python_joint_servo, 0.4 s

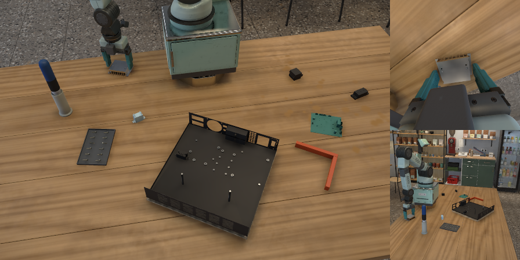R joints 105 51 2 137 12 -9 -93, -65 -319 31, 0 1 -100, -38 -93 -1, 83. Camera 1050 -164 892, -64 8 -76, 15 99 -2
arm.servo_j([1.831, 0.893, 0.038, 2.395, 0.204, -0.149, -1.620])
arm.gripper.move(0.083)

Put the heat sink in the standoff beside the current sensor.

arm.servo_j([1.832, 0.931, 0.042, 2.380, 0.203, -0.172, -1.611])
arm.gripper.move(0.074)
